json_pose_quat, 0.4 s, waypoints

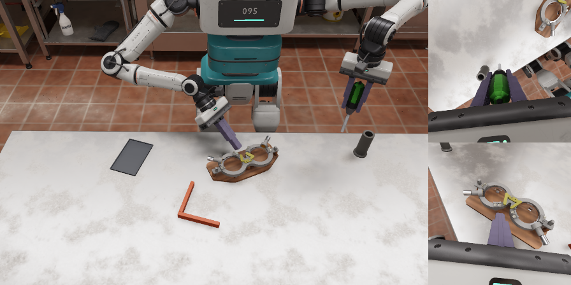R 414 -39 44, 47 58 -67, 77 -63 0, 0. L 418 309 232, 0 1 -100, -46 -89 -1, 33. Base. Camera 1245 -138 984, -67 2 -74, 2 100 0
{"right": {"position": [0.414, -0.039, 0.044], "rotation": [0.176, -0.826, -0.390, -0.366], "gripper": 0.000}, "left": {"position": [0.418, 0.309, 0.232], "rotation": [0.005, -0.971, 0.238, 0.001], "gripper": 0.033}, "base": [0.000, 0.000, 0.000]}

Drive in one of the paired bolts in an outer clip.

{"right": {"position": [0.413, -0.040, 0.042], "rotation": [0.176, -0.826, -0.391, -0.366]}, "left": {"position": [0.422, 0.208, 0.214], "rotation": [0.004, -1.000, 0.000, -0.001], "gripper": 0.010}}
